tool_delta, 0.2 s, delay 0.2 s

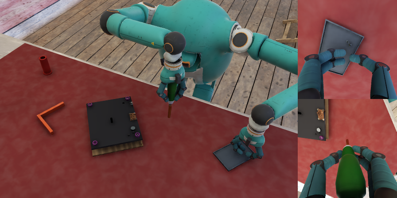R 87 692 707, 2 100 -1, 90 -1 43, 19, tips 0 -18 145, 12 19 146, -12 16 146. L 385 892 591, 0 100 0, 76 0 -65, 8, tips 0 13 130, 12 -12 130, -12 -12 131. Base. Camera 918, 0 70 71, 100 -1 0

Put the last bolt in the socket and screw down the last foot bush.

R500500499500500500485t500522490i500479491m500484493 L510500505500500488501t500500500i500500500m500500500 B500500500
